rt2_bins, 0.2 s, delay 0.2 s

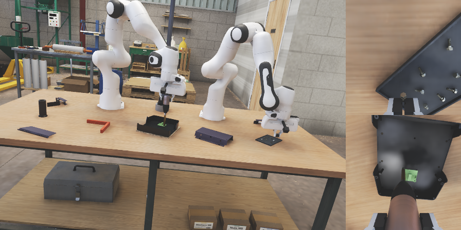R 383 30 182, -1 0 -100, -23 -97 0, 37. L 380 695 35, 0 0 -100, -2 -100 0, 2. Camera 1781 46 527, -95 2 -30, -1 99 10

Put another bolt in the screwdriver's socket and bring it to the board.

0 128 128 128 128 128 128 169 129 122 133 125 129 123 240
